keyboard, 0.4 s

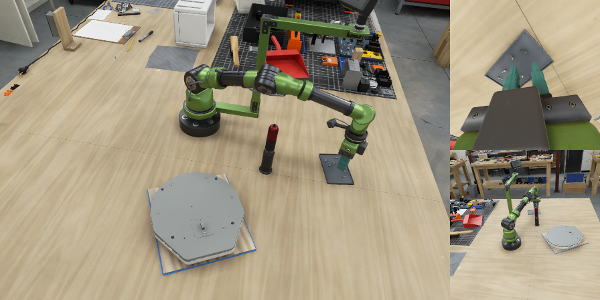R 456 834 795, 1 100 -1, -56 -1 -83, 26. Camera 896, 3 70 71, 100 -5 0

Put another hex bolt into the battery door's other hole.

> d13 f25 w20 q8
